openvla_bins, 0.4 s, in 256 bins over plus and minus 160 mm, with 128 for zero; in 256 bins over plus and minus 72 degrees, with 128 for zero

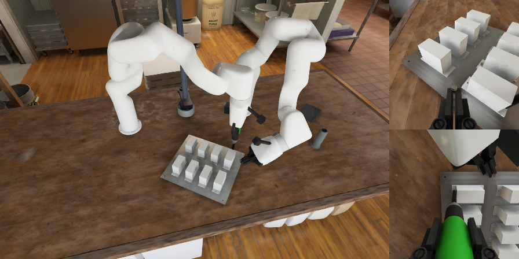R 181 -4 940, 6 72 69, -42 65 -64, 34. L 226 136 956, -84 49 23, -22 -70 68, 2. Camera 1624, 0 -70 -71

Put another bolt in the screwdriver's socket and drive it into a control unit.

128 118 118 128 128 128 0 128 128 128 128 128 128 0
